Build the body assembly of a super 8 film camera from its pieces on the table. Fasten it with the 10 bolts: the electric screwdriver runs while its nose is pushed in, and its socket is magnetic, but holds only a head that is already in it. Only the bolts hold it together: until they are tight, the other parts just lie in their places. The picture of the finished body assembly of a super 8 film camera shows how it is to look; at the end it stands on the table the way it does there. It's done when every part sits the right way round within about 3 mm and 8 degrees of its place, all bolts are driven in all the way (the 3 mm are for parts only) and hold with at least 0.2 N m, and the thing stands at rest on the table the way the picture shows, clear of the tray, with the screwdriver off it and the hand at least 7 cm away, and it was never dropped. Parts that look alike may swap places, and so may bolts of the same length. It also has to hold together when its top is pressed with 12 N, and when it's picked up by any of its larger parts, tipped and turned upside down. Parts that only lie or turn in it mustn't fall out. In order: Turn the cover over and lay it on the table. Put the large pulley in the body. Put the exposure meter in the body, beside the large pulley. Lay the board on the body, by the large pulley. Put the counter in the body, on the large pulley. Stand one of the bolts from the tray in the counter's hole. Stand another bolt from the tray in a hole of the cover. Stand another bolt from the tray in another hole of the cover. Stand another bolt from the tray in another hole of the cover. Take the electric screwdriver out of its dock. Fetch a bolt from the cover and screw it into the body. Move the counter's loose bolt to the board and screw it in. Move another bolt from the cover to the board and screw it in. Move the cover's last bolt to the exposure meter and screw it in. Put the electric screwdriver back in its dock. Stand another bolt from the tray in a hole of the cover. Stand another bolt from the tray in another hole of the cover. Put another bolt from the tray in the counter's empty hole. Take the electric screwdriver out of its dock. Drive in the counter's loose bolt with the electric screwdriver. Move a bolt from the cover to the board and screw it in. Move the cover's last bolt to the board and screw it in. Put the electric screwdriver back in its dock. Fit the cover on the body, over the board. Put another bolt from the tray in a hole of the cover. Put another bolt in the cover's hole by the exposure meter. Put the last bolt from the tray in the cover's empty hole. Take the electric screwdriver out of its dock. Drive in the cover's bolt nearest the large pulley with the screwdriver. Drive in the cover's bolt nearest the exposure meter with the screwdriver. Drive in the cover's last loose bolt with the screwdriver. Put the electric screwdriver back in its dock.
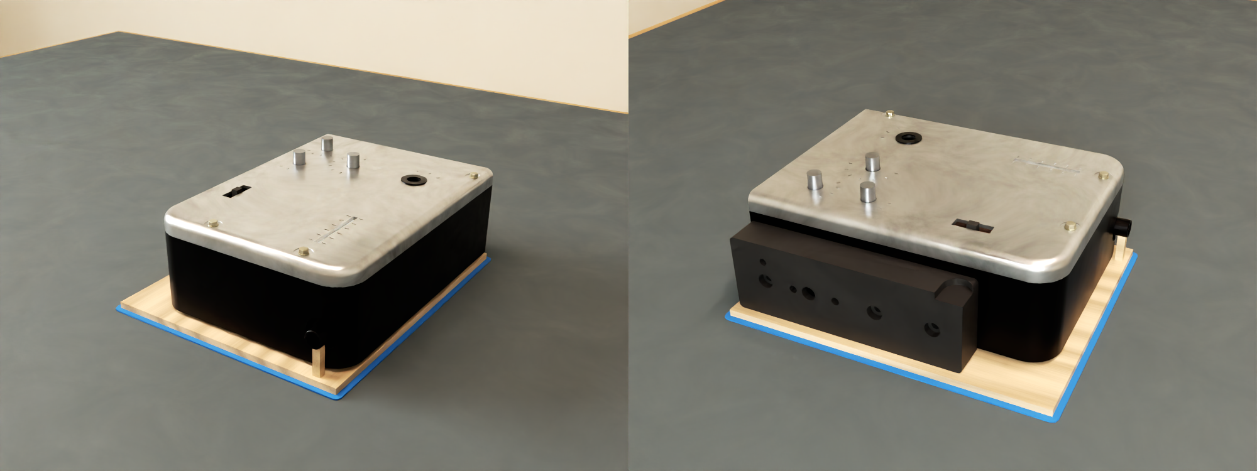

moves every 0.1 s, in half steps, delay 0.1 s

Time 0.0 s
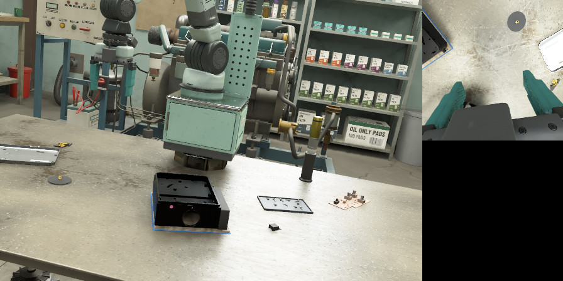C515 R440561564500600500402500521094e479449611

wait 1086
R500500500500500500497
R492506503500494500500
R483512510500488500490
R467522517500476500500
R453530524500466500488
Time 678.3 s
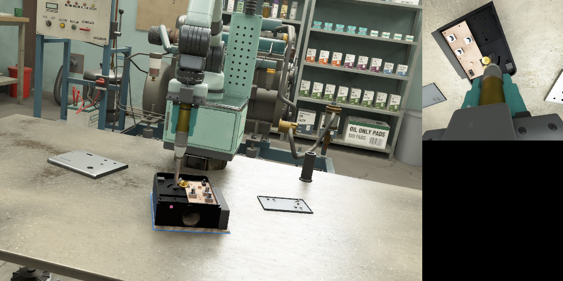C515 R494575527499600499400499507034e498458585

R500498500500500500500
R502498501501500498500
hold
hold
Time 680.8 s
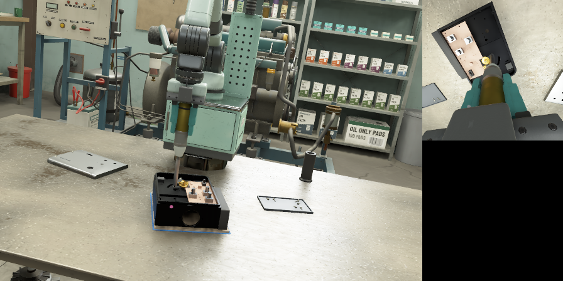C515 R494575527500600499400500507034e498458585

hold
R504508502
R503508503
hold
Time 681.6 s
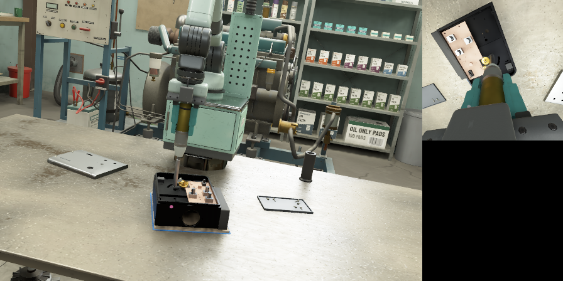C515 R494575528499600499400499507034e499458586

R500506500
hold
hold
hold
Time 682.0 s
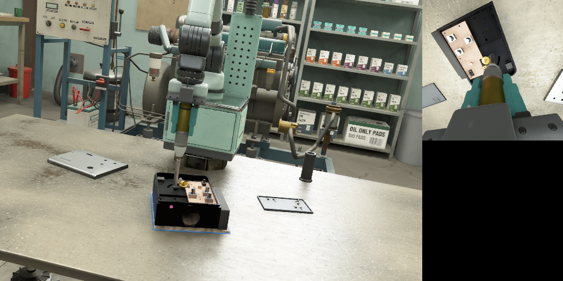C515 R494575527499600499400499507034e498458585

hold
hold
hold
hold
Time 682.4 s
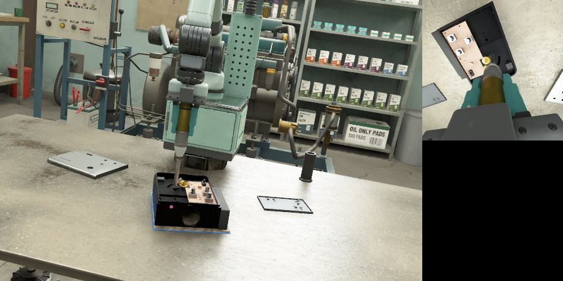C515 R494575527499600499400499507034e498458585

hold
hold
R499508502
R501508503
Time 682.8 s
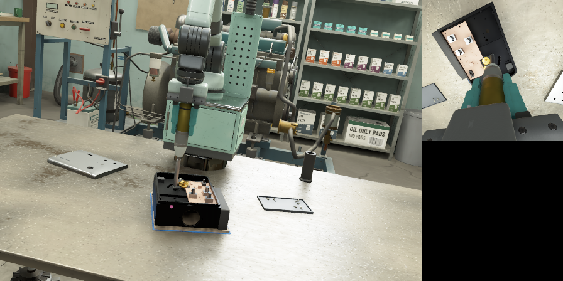C515 R494575527499600499400499507034e499458585

hold
hold
hold
hold
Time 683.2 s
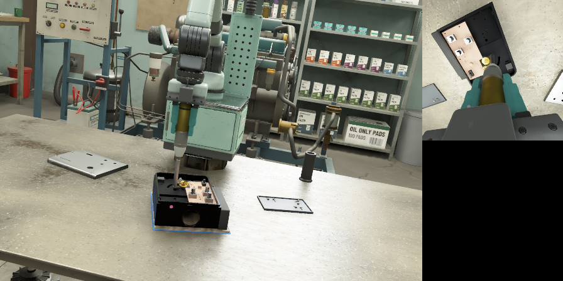C515 R494575527499600499400499507034e498458585

hold
R501510503
R501510503
R500500500500500500500
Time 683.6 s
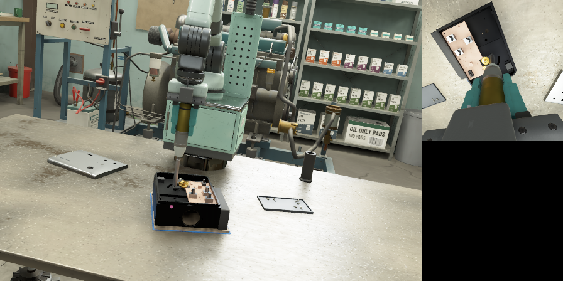C515 R494575527499600500400499507034e499458585

R501500503501500498500
hold
hold
hold
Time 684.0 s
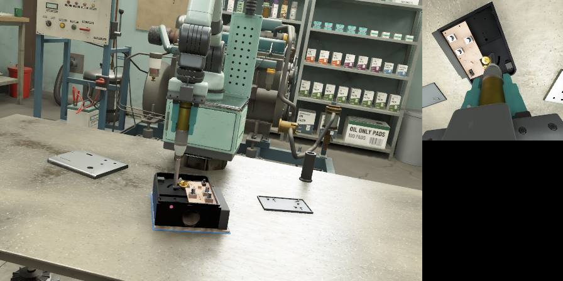C515 R494574527499600499400499507034e499458586

hold
hold
hold
hold
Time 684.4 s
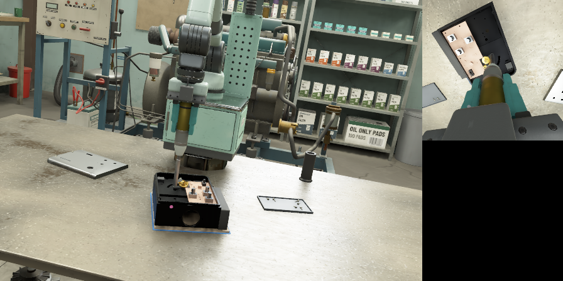C515 R494574527499600499400499507034e499458586

hold
R502506501
R503508503
R503510503
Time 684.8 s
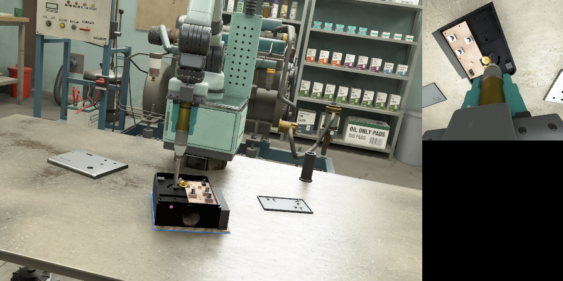C515 R494574527499600499400499507034e499458586

R500508504
hold
hold
R498506504
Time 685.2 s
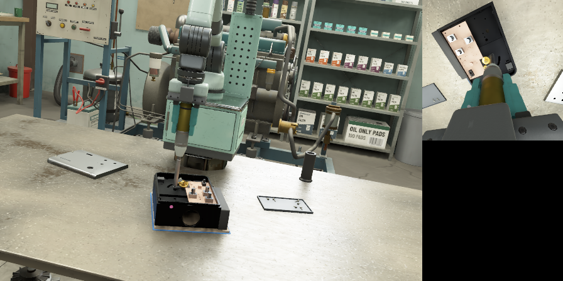C515 R494575528499600499400499507034e499458586

R497506503
hold
R495506502
R497506501
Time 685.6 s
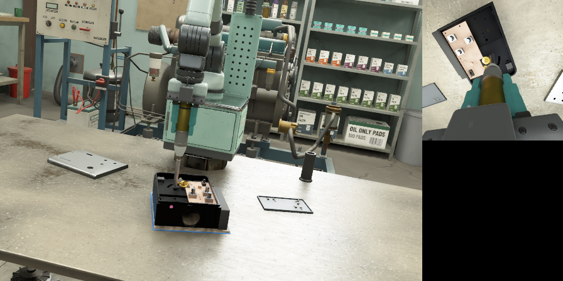C515 R494575528500600499400500507034e498458586

R500506500
hold
R503504499
R504504502
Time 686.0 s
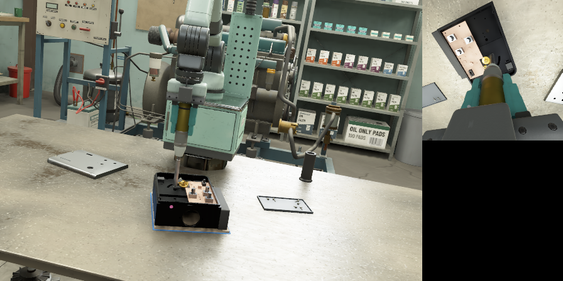C515 R494575527500600499400500507034e498458585

R506506500501500498500
R504506502
R503506503
R504504506
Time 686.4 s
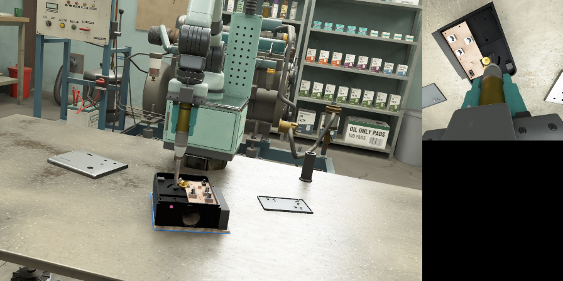C515 R494575527498600499400499507034e499458585

hold
hold
R501506503
R502506501
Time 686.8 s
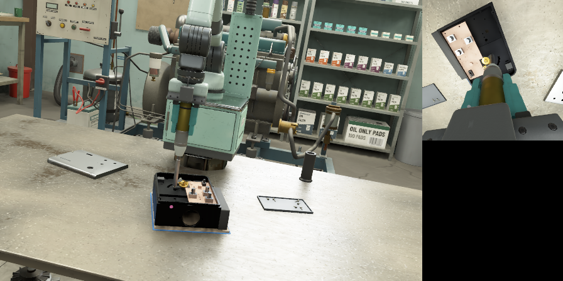C515 R494575528498600499400499507034e499458586

hold
hold
hold
hold
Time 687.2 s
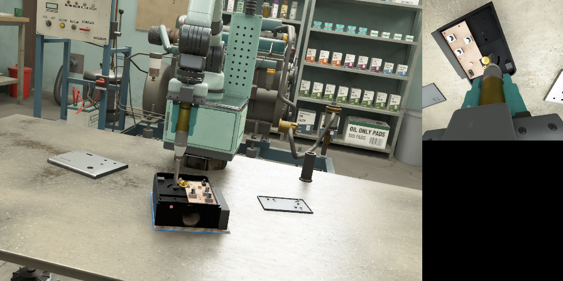C515 R494575528499600499400499507034e498458586

hold
hold
hold
hold
